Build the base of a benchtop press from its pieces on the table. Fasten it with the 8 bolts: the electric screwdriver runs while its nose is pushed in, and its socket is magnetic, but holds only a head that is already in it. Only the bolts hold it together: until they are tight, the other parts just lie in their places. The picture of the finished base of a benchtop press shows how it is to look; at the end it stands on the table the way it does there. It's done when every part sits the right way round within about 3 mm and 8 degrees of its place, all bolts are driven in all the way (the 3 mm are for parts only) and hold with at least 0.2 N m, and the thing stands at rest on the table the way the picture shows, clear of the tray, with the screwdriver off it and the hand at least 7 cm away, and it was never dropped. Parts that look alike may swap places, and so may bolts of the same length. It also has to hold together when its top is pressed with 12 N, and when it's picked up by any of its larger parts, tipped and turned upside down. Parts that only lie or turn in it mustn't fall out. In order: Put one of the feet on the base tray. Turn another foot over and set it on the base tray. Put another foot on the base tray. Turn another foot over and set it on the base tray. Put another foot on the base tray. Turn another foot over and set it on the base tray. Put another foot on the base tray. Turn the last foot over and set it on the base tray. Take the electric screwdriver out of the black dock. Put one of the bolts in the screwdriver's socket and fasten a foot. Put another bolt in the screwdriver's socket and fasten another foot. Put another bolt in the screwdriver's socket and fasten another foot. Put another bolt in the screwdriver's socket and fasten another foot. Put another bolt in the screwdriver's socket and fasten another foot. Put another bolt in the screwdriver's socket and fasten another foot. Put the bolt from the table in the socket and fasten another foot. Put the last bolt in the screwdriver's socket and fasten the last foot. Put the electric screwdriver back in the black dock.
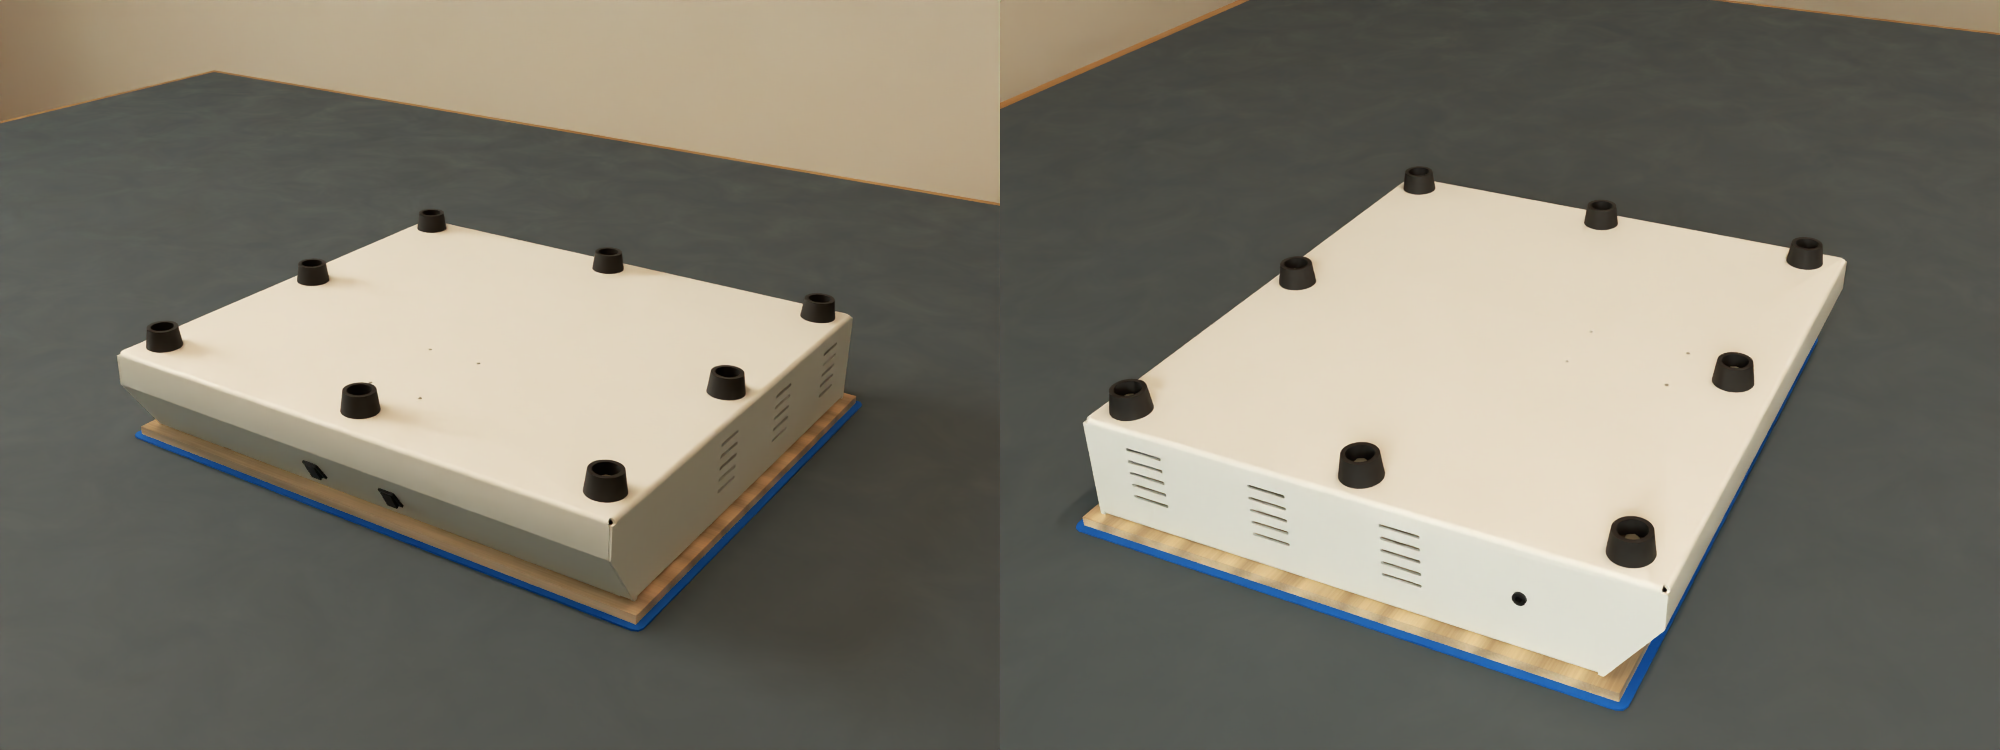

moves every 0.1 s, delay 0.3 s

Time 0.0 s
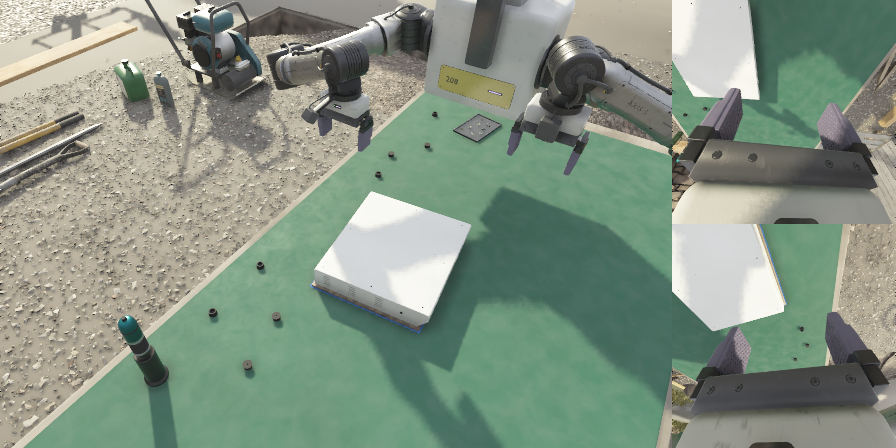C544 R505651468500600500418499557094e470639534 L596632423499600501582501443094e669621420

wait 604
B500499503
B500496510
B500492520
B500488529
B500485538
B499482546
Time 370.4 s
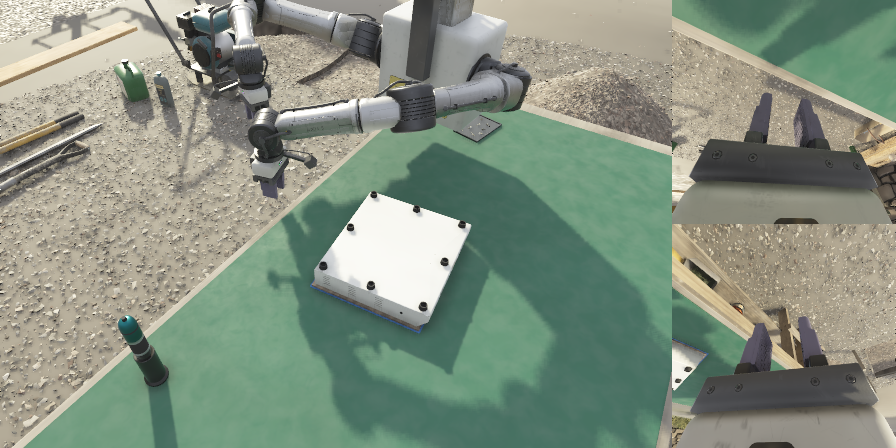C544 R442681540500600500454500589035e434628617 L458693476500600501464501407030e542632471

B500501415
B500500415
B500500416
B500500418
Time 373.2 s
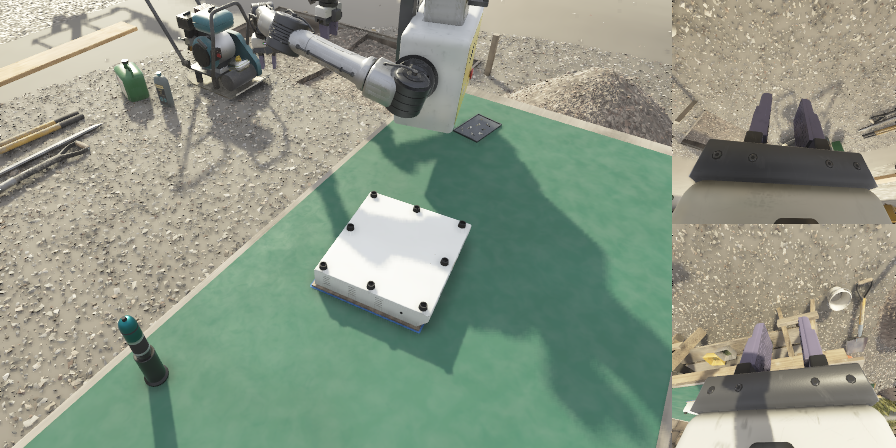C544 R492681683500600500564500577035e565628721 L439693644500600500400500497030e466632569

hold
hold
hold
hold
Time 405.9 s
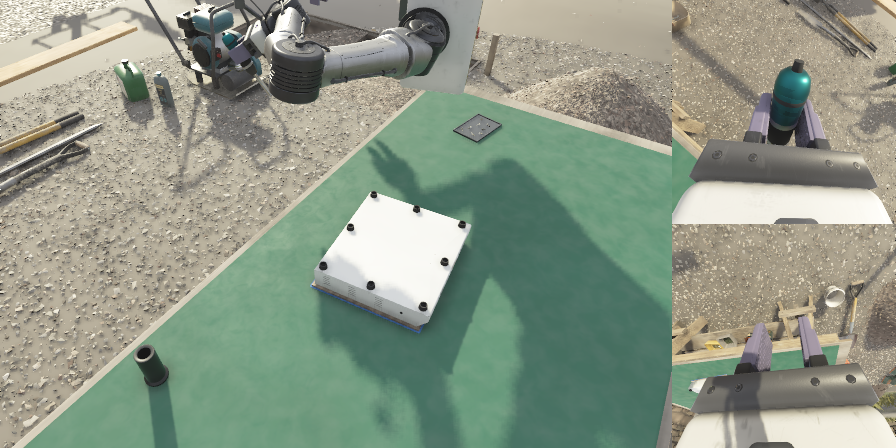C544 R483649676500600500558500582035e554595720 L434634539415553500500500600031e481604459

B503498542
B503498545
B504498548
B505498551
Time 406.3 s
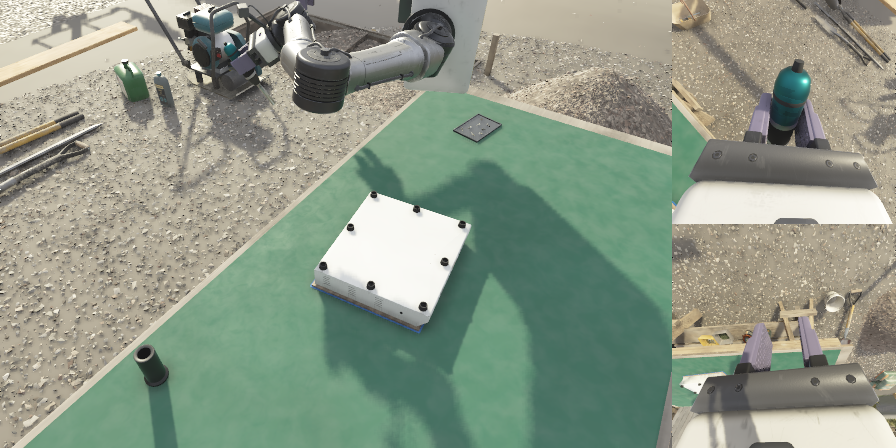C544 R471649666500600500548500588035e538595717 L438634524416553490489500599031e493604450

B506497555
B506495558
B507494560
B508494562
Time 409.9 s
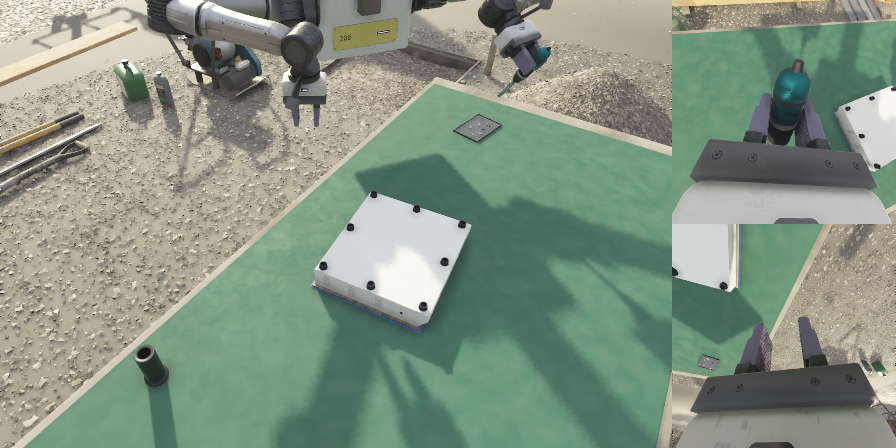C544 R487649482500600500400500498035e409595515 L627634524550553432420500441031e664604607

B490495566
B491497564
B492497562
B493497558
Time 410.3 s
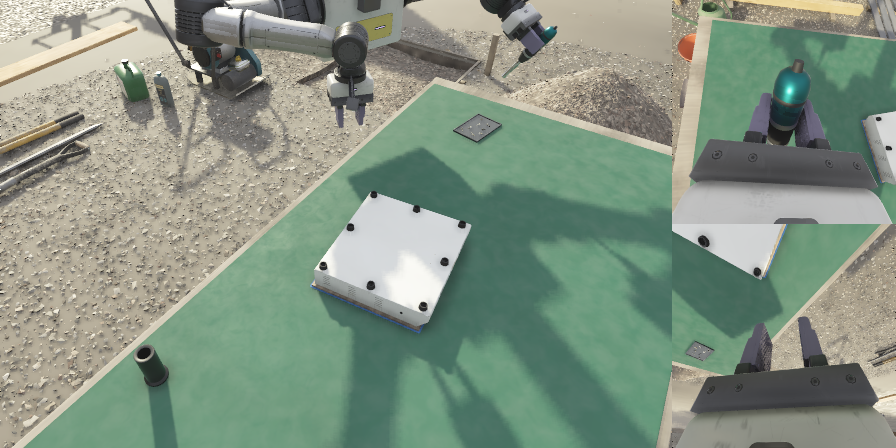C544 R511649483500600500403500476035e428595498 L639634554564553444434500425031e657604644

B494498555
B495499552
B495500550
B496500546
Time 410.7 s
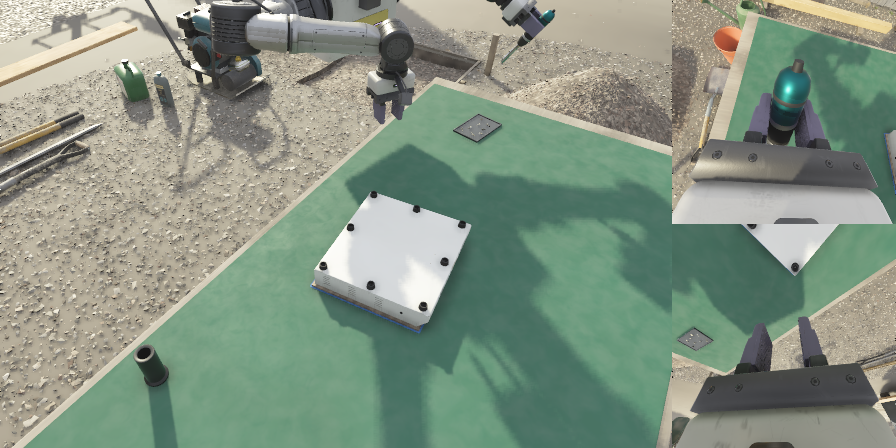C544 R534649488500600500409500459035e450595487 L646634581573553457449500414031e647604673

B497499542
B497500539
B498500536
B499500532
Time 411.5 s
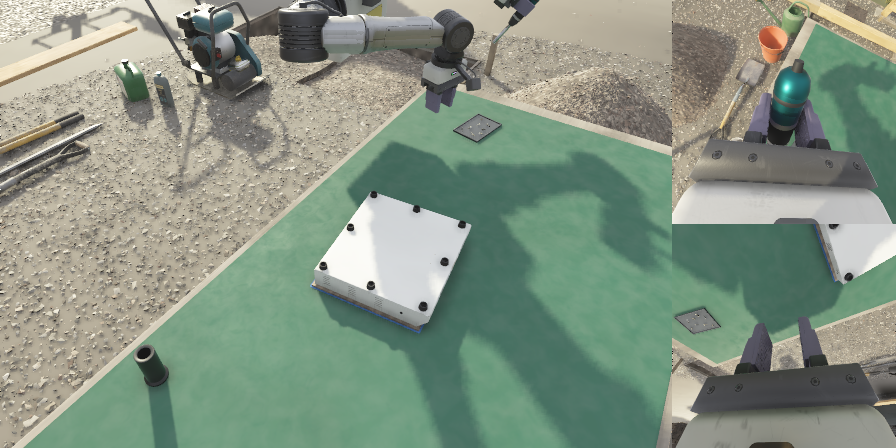C544 R565649501500600500422500437035e485595479 L650634620582553477473500404031e626604710

B500500513
R500500500 B500500509
B500500506
hold
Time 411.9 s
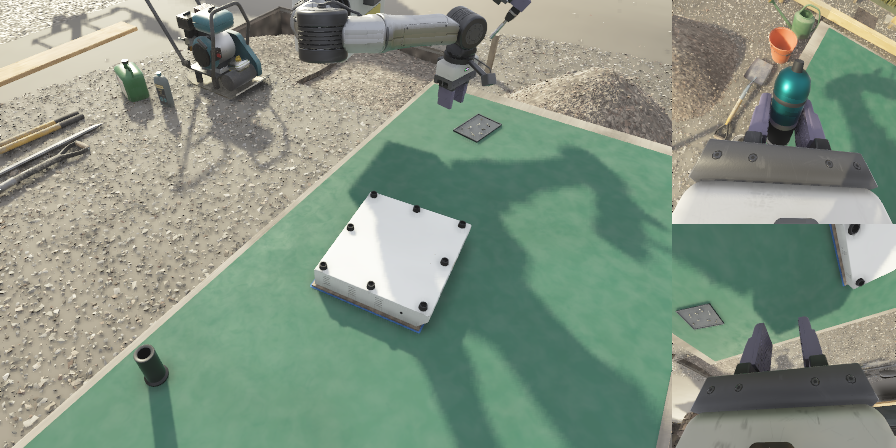C544 R572649505500600500426500432035e494595478 L650634629583553482479500402031e620604718

hold
hold
hold
hold
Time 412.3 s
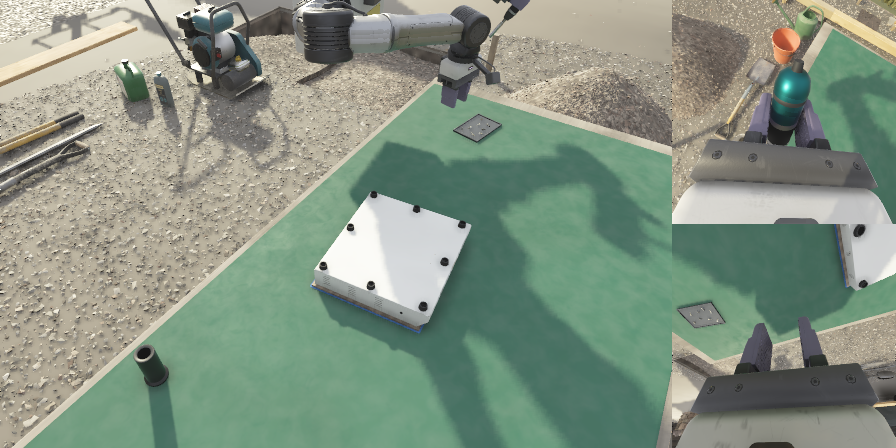C544 R574649506500600500427500431035e497595478 L649634631583553483480500402031e618604720

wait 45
R501500502501500500500
R503500506503500499500
R505499511506500498500
R508499516508500497500e503499500
R510498520511500496500
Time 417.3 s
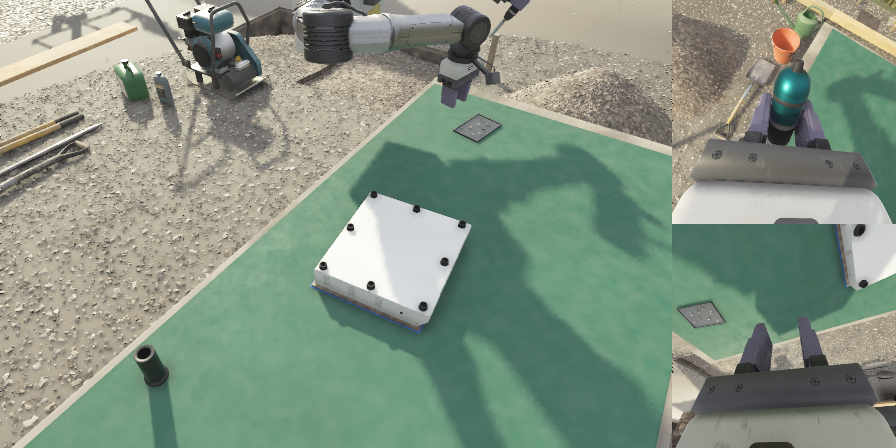C544 R574649506500600500427500431035e497595478 L649634631583553483480500402031e618604720

R512496525513500495500e505500501
R514494529516501495500
R515491533518501494500e507500501
R518488536520502493500e507499501
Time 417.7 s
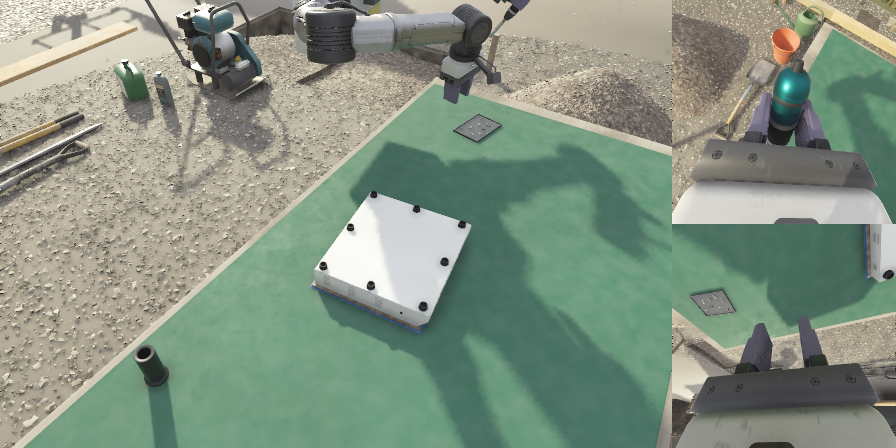C544 R577648513504599512427511432035e499595478 L649634631583553483480500402031e618604720

R520484538522504493500e508500501
R522479540525506493500e509502501
R524474540527508492500e509502501
R526470538528509493500e510502501
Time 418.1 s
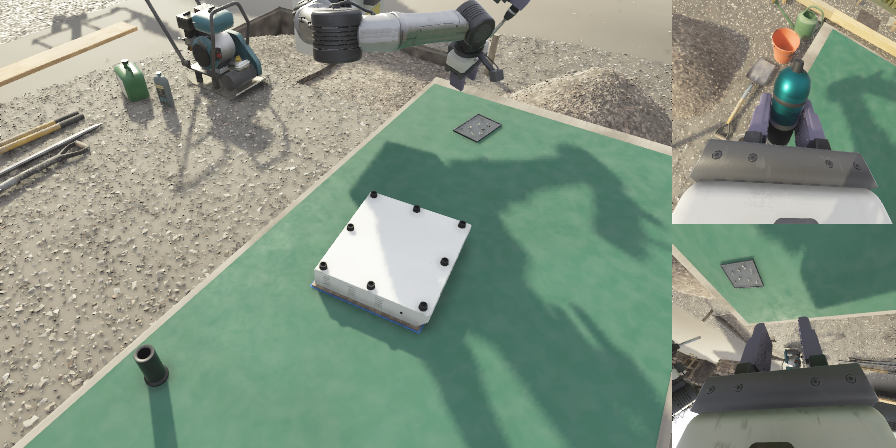C544 R583644528513592538428535440035e502595478 L649634631583553483480500402031e618604720

R528466534529511494500e512503501
R531462530530514494500e512504502
R532461525530516496500e512504502
R534461518530518498500e513505502
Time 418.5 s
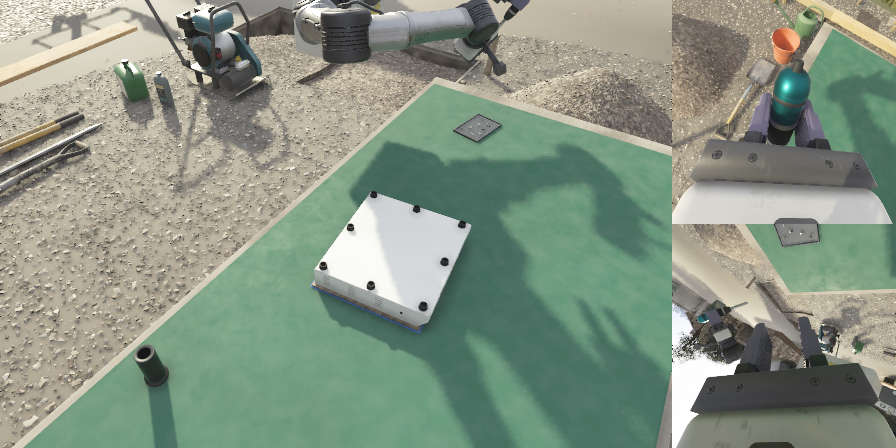C544 R593633545527569567428560467035e507596479 L649634631583553483480500402031e618604720

R536462510530521500500
R537467502529523503500e514507502
R537472496529524506500
R538480490528526509500
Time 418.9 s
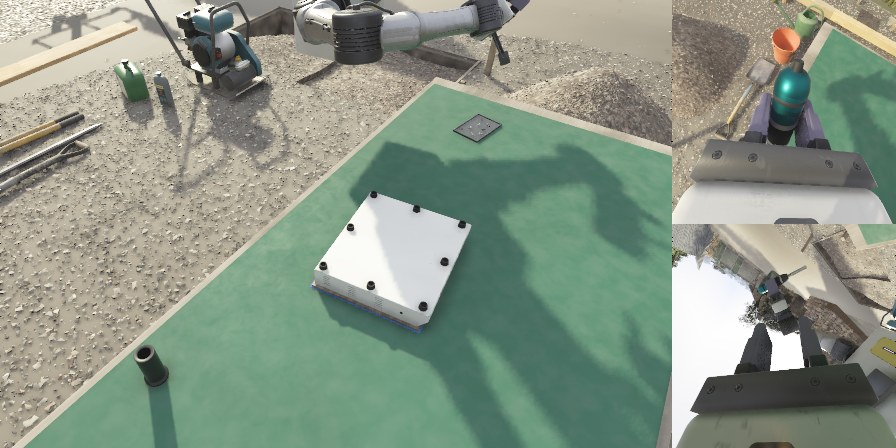C544 R607616556547533582428568514035e513597480 L649634631583553483480500402031e618604720

R536490484526527513500
R533499480525527516500e515504505
R530509478524527520500e516509505
R526520478523527524500e517510505
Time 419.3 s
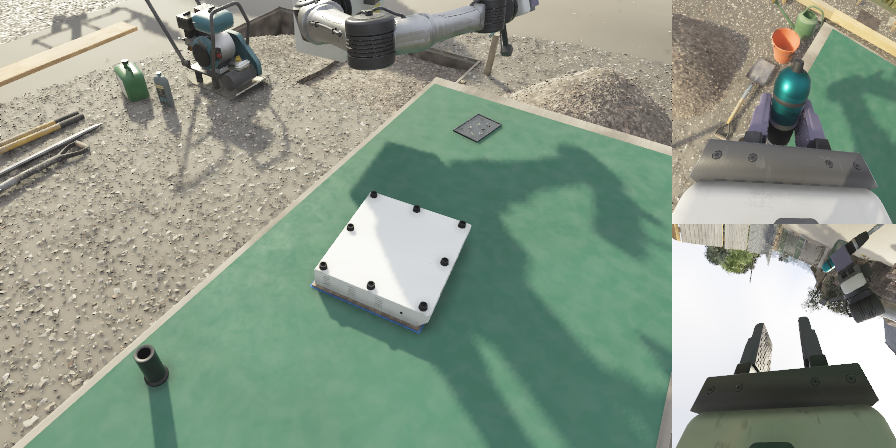C544 R624605555573507568437545564035e519600482 L649634631583553483480500402031e618604720

R520526479522526526500e517508506
R514530481521526528500e517508506
R507533484520525529500e517507507
R501532487519524528500e516506508
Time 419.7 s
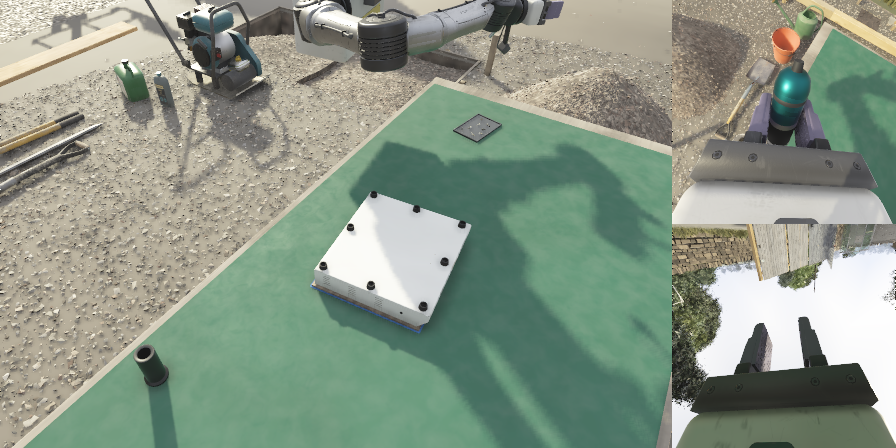C544 R637608546592514537463501593035e526602484 L649634631583553483480500402031e618604720

R496532490518523528500e516506508
R492529494517522528500e516505508
R488526497515521527500
R484524500513520526500e514505509
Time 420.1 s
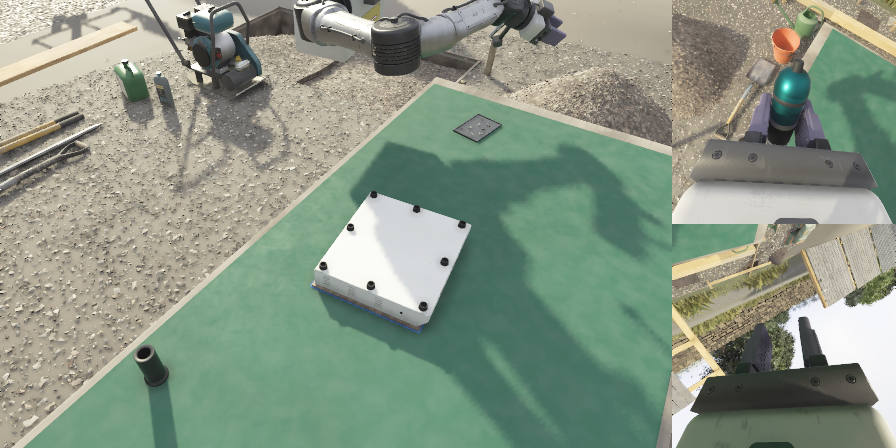C544 R640622539588547511507465593035e533605487 L650634631583553483480500402031e618605720

R481520502511519525500
R479517504510517524500e513506508
R480511505508515522500
R480510506506513521500e511505507
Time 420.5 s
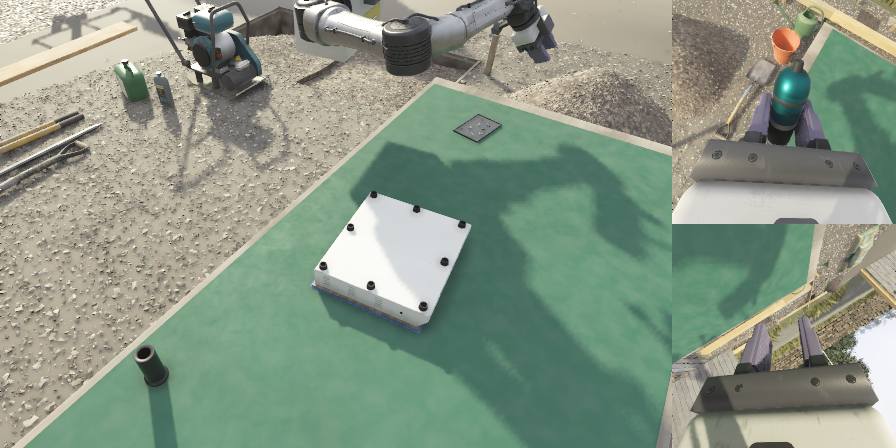C544 R635634537563577500552458574035e539607491 L650634631583553483480500402031e618605720

R480507506505511519500
R481505506504509517500e509505506
R484503506503507515500
R486501505502506513500
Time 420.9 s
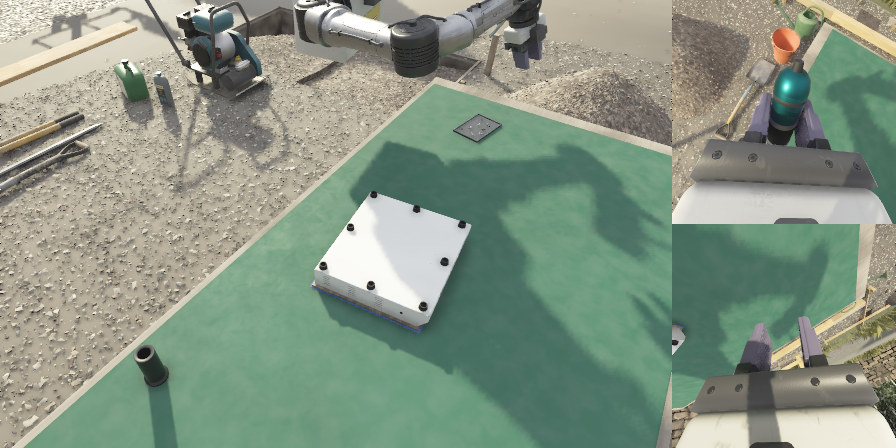C544 R626640539533594499579473554035e544609494 L650634631583553483480500402031e618604720

R488500504501504511500e506503504
R490499503501503509500
R493500503501502507500
R496500501500502504500
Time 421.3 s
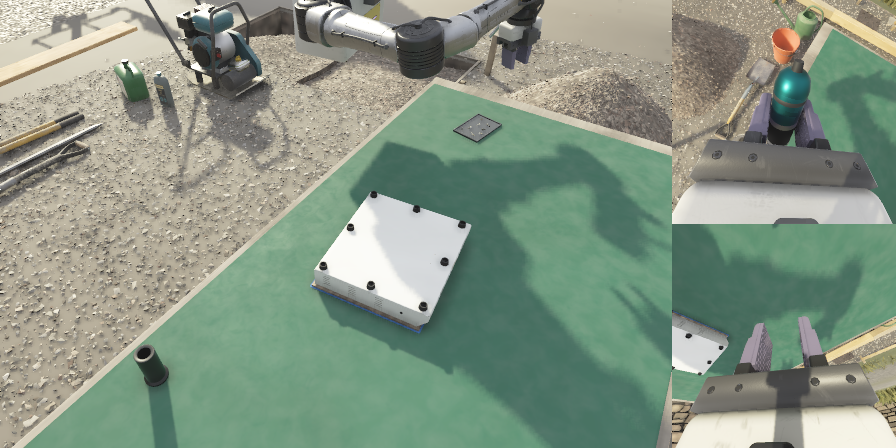C544 R618641542510599501590490543035e547610496 L650634631583553483480500402031e618604720

R498500500500501502500
R500500500
hold
hold
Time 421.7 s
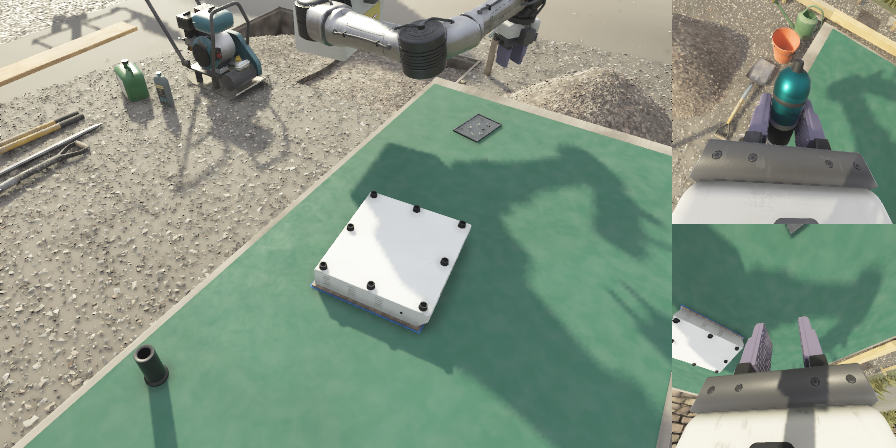C544 R614641543500600502592499540035e549611497 L649634631583553483480500402031e618604720

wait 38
L499502493500502499500
L498506484499505498500
L497511473498508496500
L496516464498510494500
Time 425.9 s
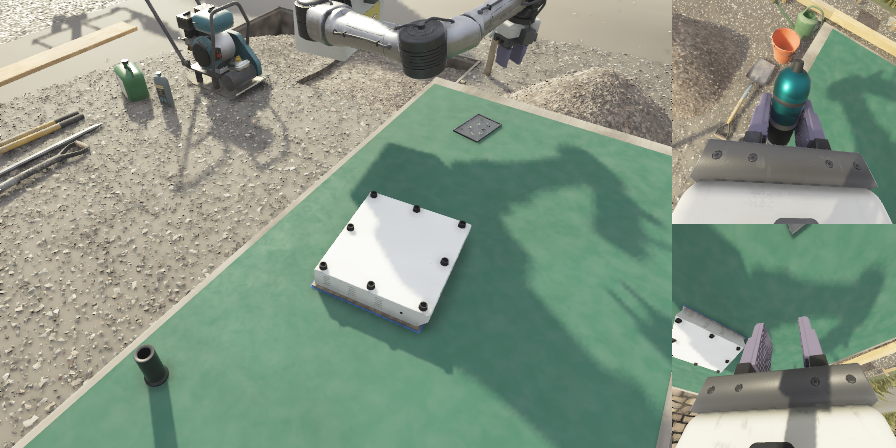C544 R614641543499600502592500540035e549611497 L649634631583553483480500402031e618604720

L494519457498512493500
L492520453497514493500
L489521451496515493500e514513464
L487522452496514493500
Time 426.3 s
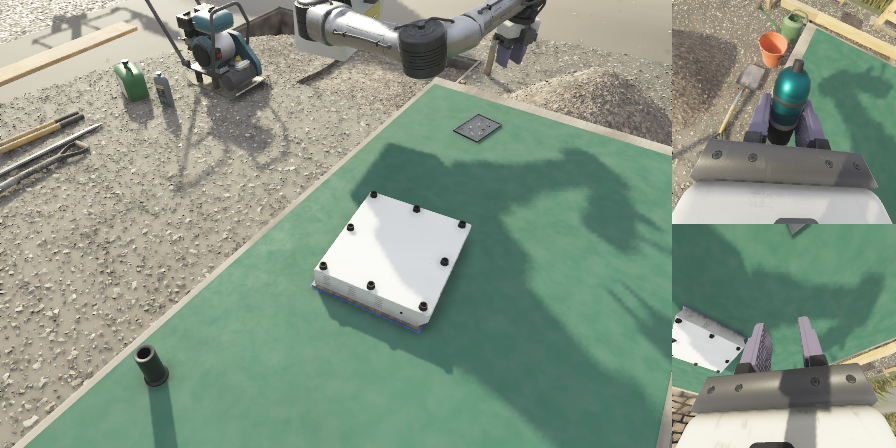C544 R614641543499600502592500540035e549611497 L648639620584547473470500405031e623606713

L485521452496514493500
L483520452496514494500
L481520452495514494500
L479520453495514494500e504520463
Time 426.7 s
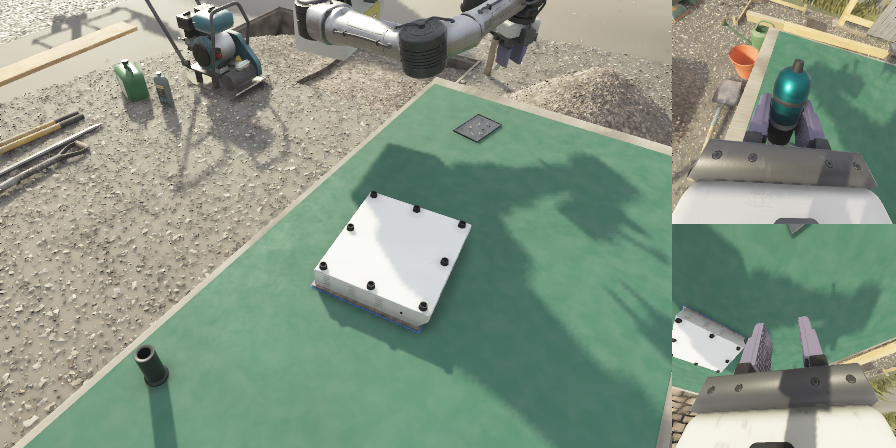C544 R614641543499600502592500540035e549611497 L645648599581536454451500413031e629612697

L476520455495514495500
L474519456494514495500
L472519458494514495500
R500500500500500500504 L470520459494513495500e495523465
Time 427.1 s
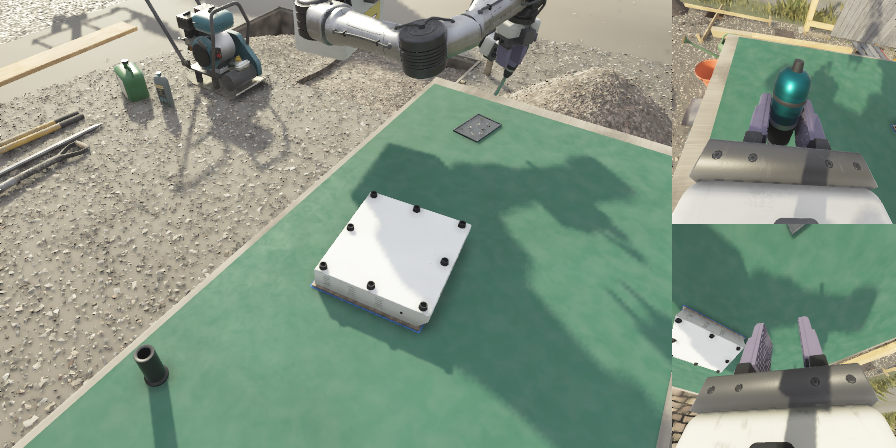C544 R614641543499600502592500540035e549611497 L637657577572525436434500425031e633621680

R498503500 L469519460494513496500
R496508500500500500508 L468518461494513496500
R494513499 L470517466495512497500
R493515499500500500506 L473514471495510497500e491518474
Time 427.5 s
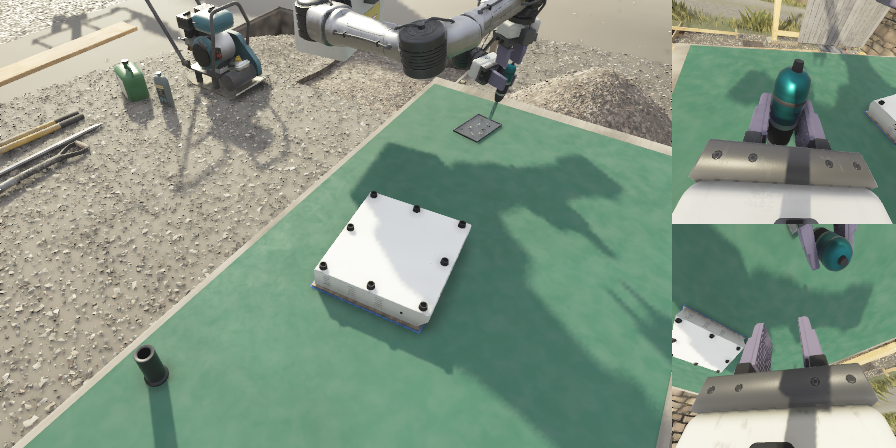C544 R614641543499600502592500540035e549611497 L625666558559514421420499440031e632632665

R492518498 L480511478496507498500
R491519498500500500504 L487508484498505499500
R492517499 L494503492499503499500
R493516499500500500503 L498501497
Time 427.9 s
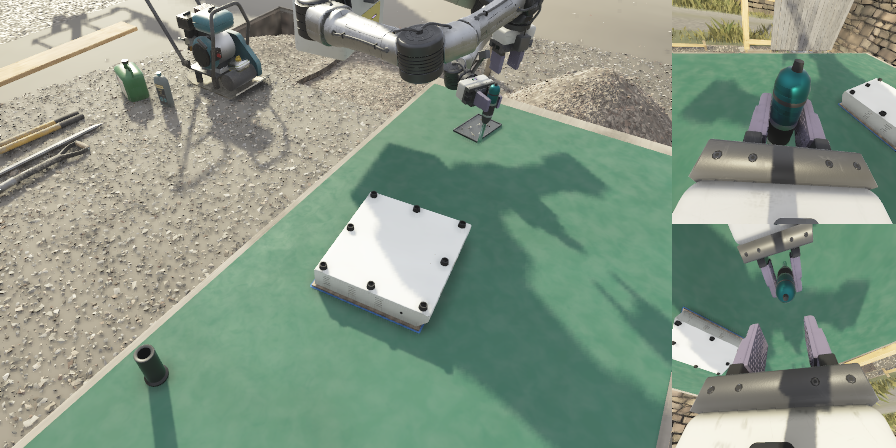C544 R612646543499600502592500540049e547614496 L612673543545505411411500455031e628642652

R495511499 L500500500
R497508499
R498505499
hold
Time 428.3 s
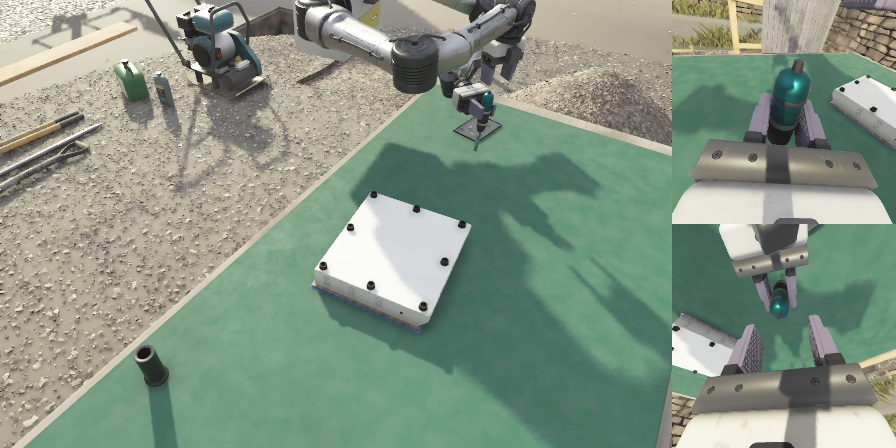C544 R608654542499600502592500540056e544618493 L608676538540502408408500460031e626645648

hold
hold
hold
hold
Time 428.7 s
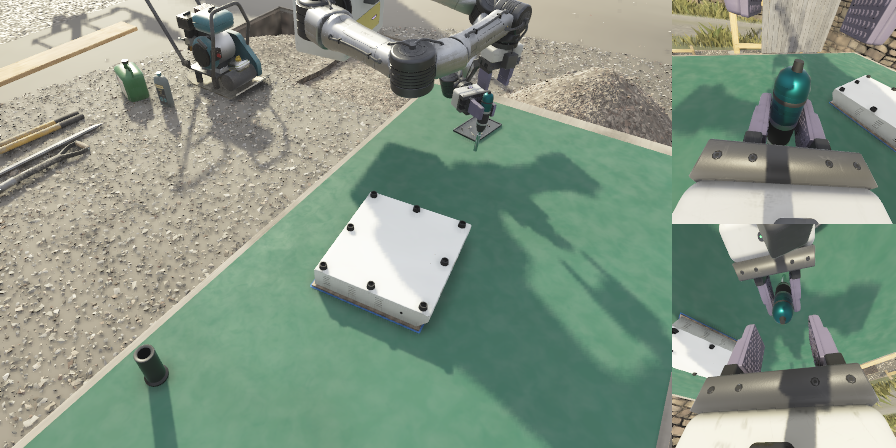C544 R607656541499600502592500540056e543620492 L608676538540502408408500460031e626645648

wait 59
R500503500
R499508500500500499500
R499515500
R499521500
R499523501e498509499
R500521501
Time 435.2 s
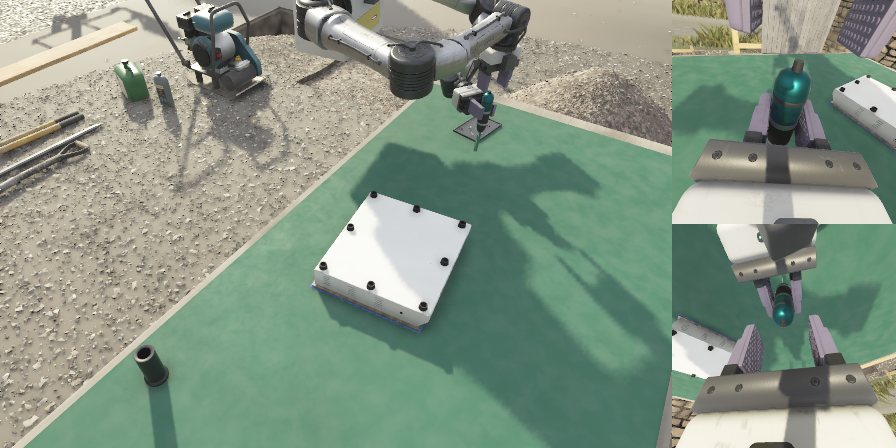C544 R607658542500600502592499540056e543621492 L609676538540502408408500460031e626645648

R500517500500500499500
R500513500
R500507500
hold
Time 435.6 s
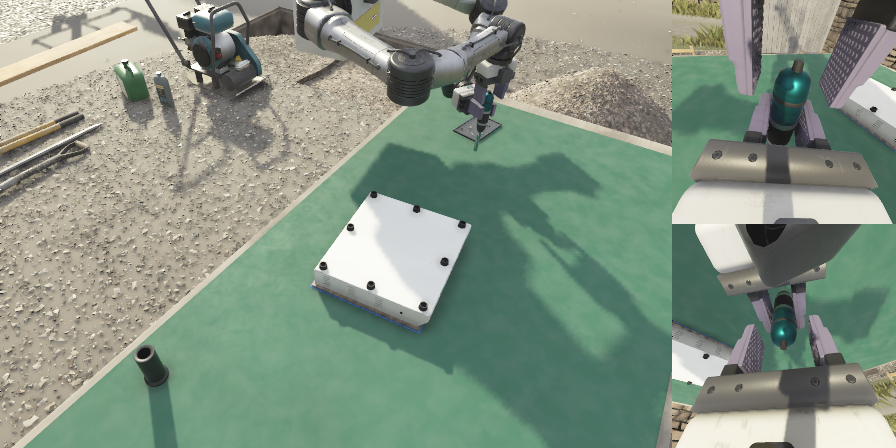C544 R607668542500600502592499540056e542625492 L609676538540502408408500460031e626644648

hold
R500500500500500500460
R500500500500500500460
R500500500500500500460
hold
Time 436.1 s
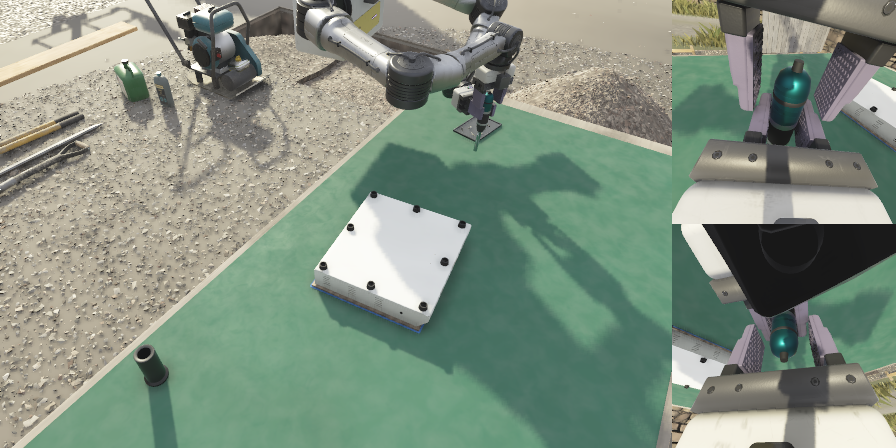C544 R607671542501600502592499540056e542627492 L608676538540502408408500460031e626645648

hold
R501500499500500500460
R501500499500500500460
R500500500
hold
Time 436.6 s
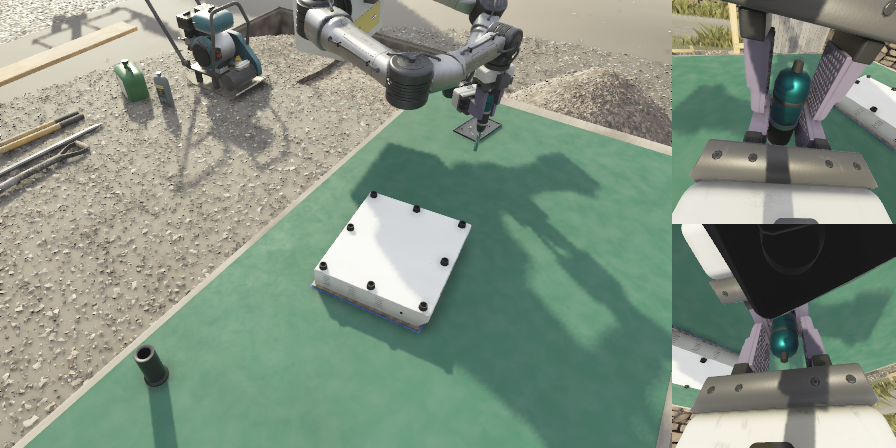C544 R607671542501600502592499540035e542627492 L608676538540502408408500460031e626644648

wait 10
L500500500500500500515
hold
hold
hold
hold
hold
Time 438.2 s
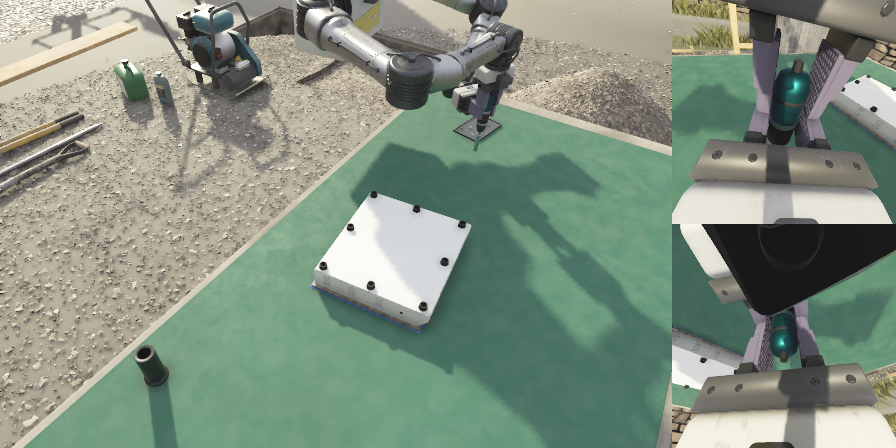C544 R607671542501600502592499540031e542627492 L608676539540502409408500460031e626645648

hold
L501505500
L501512500
L500515500
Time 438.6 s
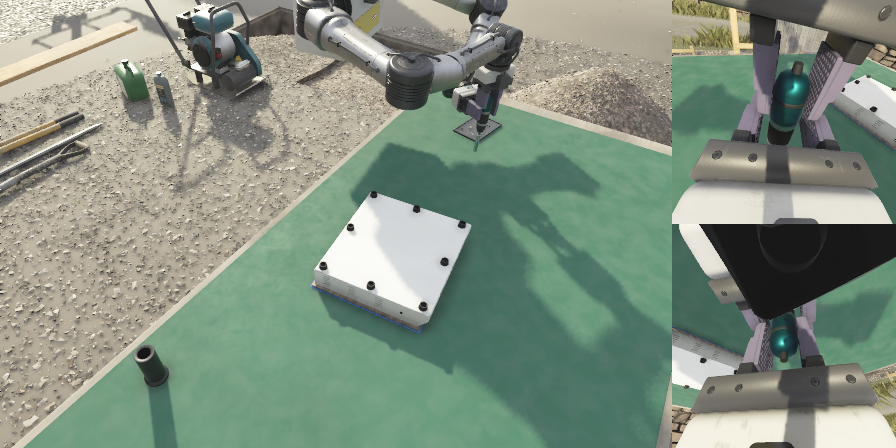C544 R607671542501600502592499540031e542627492 L608676539540502408408500460046e626645648

L500514499
L500510499
hold
hold
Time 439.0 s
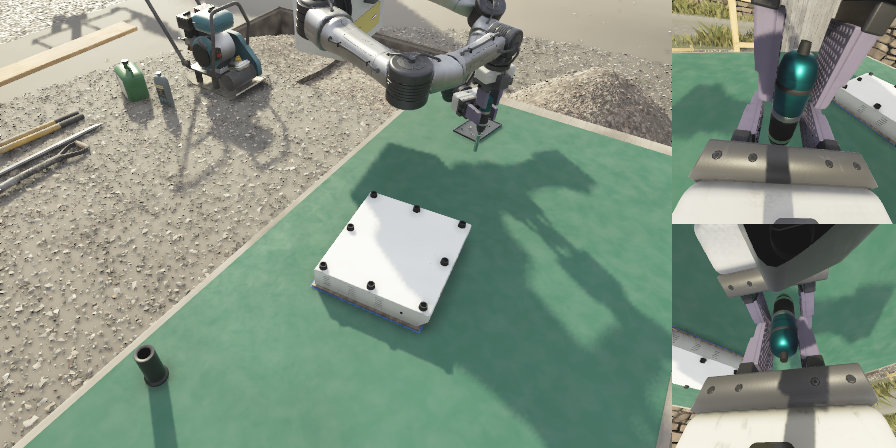C544 R607671542501600502592499540031e542627492 L609680539540502408408500460046e625647648

L500499500500500500460
L500499500500500500460
L501500500500500500460
L501500500
L500500500500500500462
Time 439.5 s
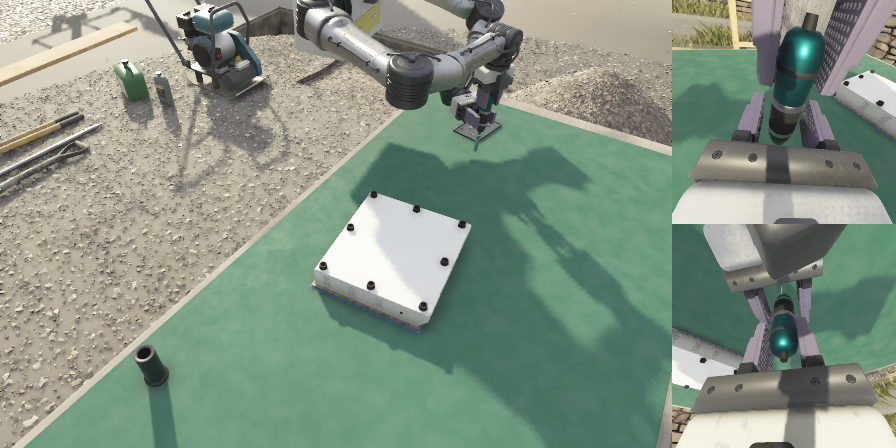C544 R607671542501600502592499540031e542627492 L609682538540502408408500460046e625649648

hold
hold
hold
hold
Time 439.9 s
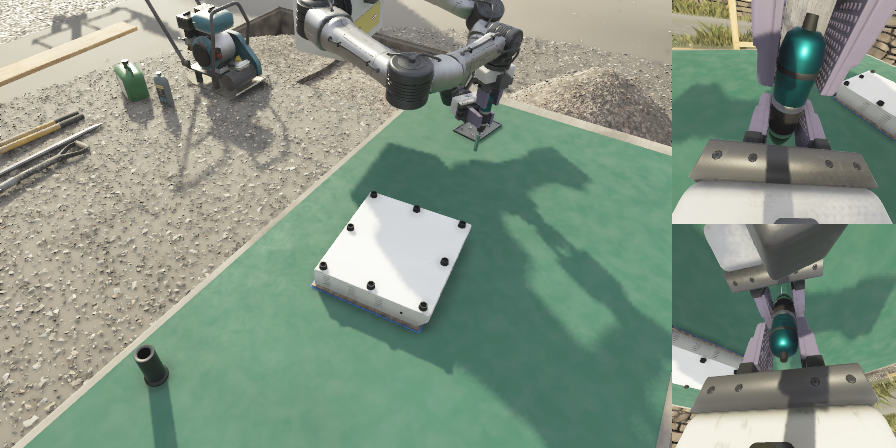C544 R607671542501600502592499540031e542627492 L609682538540502408408500460031e625649648

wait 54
R500499500500500500515
R500499500500500500513
hold
hold
hold
hold
hold
R501505500
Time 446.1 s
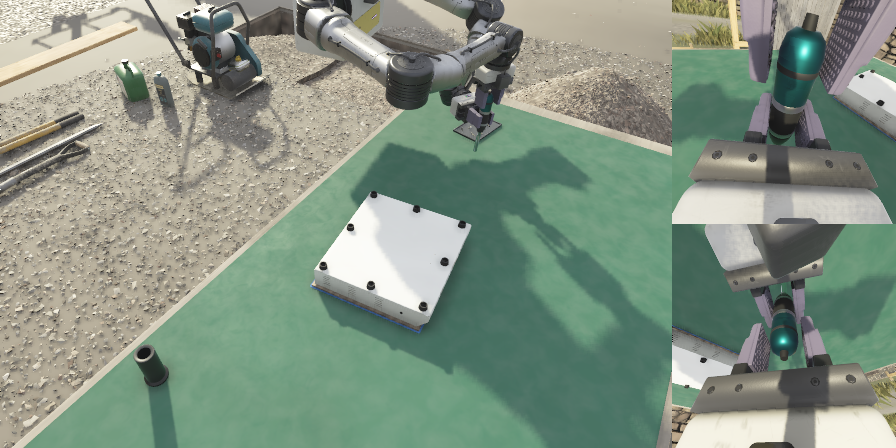C544 R607671542501600502592499540044e542627492 L609683538540502409408500460031e625649648

R501510500
R500511500
R500509499
R500506499
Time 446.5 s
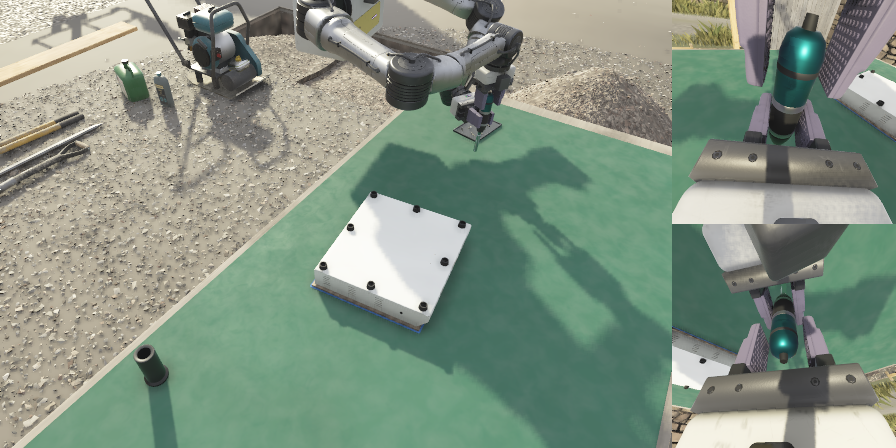C544 R607672542500600502592499540044e542627492 L609683538540502409408500460031e625649648

R500502500
hold
R500500500500500500460
R500500500500500500460
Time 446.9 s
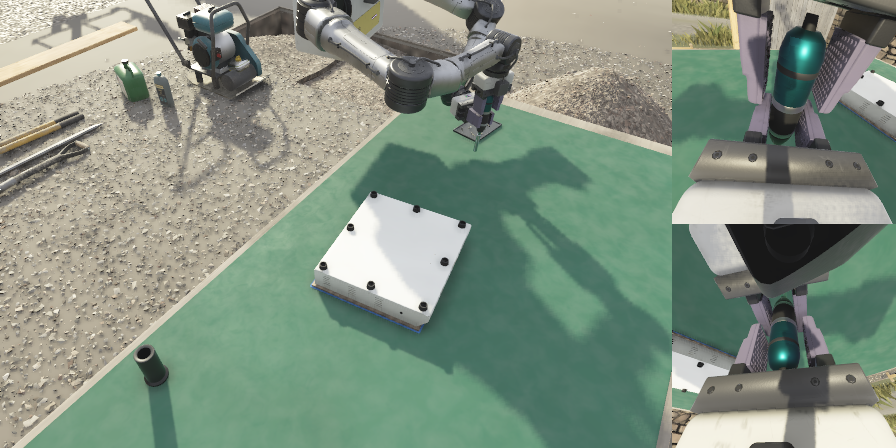C544 R607676542501600502592499540044e542629492 L609683538540502409408500460031e625649648

R500500500500500500460
hold
R500500500500500500465
hold
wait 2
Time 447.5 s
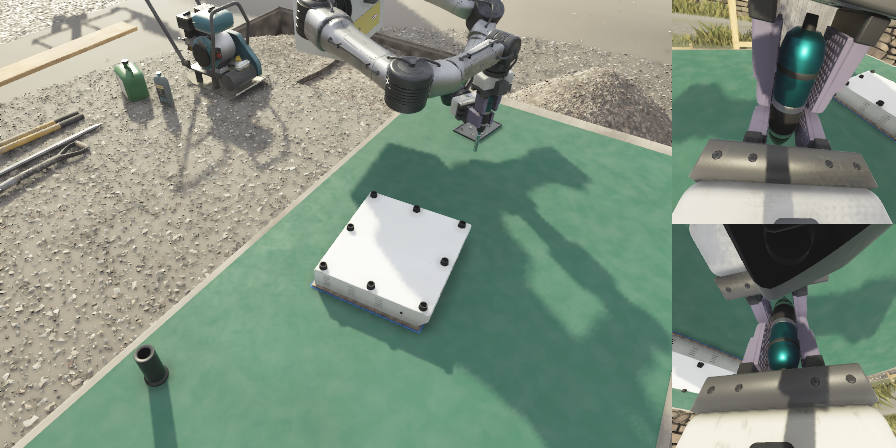C544 R607676542501600502592499540031e542630492 L609683538540502408408500460031e625649648

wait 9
L500499500499500500525
hold
R500500500500500500500
hold
hold
hold
hold
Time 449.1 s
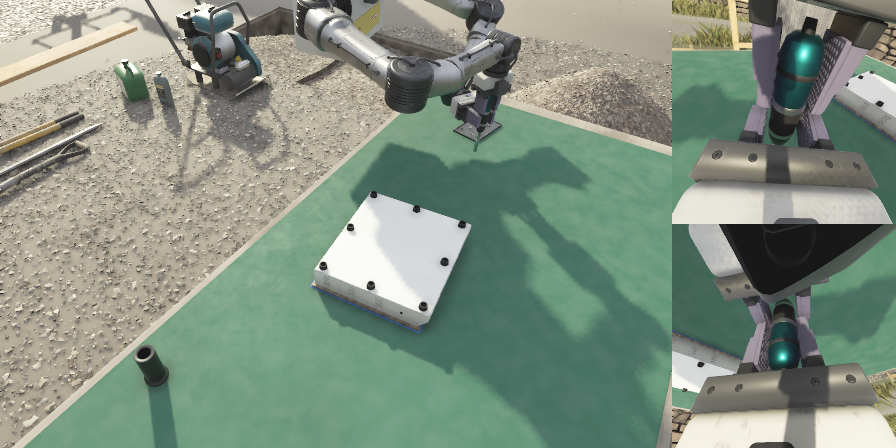C544 R607676542500600501592499540031e542629492 L609682538540502408408500460042e625649648

L498500507
L495500515
L491501523e505498514
L489500527
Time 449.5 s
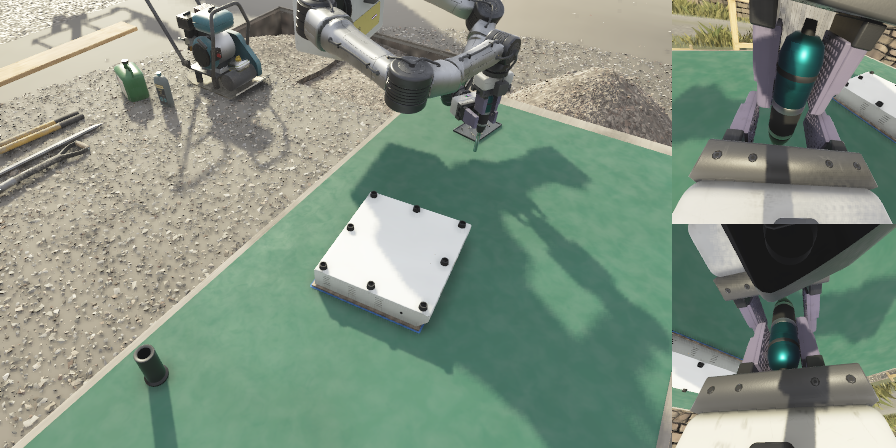C544 R607676542500600501592499540031e542630492 L608682539540501408408500460056e625650648

L490499524
L493500518
L496501510
L499500503
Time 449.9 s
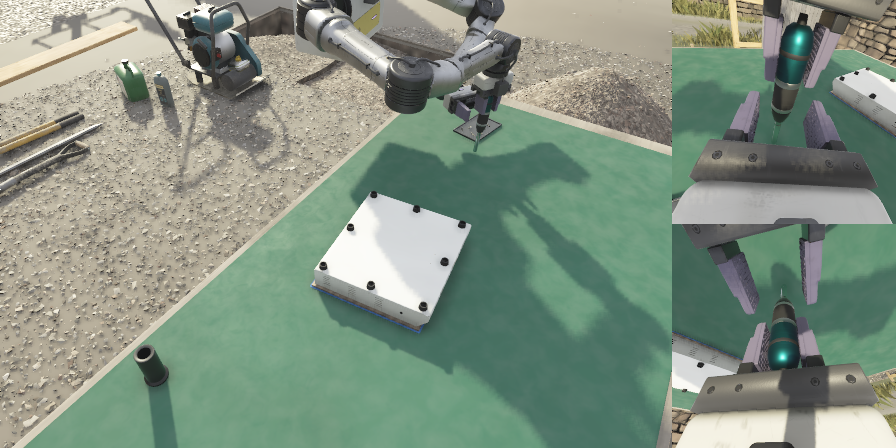C544 R607676542501600501592499540031e542630492 L604682549540502408408500460056e626649654

hold
hold
hold
hold
